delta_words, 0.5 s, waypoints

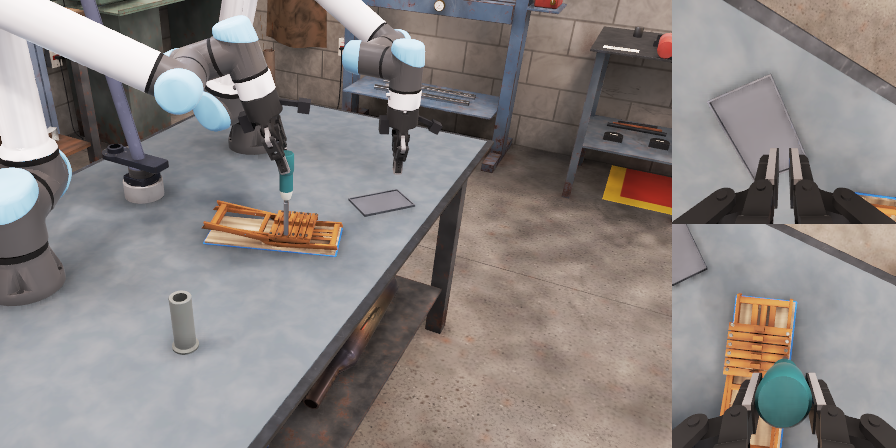R -95 546 1196, 32 95 0, -2 1 -100, 34. L 174 641 1397, -1 100 0, 4 0 -100, 8. Camera 772, 2 51 86, 100 -3 0

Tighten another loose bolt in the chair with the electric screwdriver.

R down 4 tipaway 0 close 34 L tipaway 0 open 1
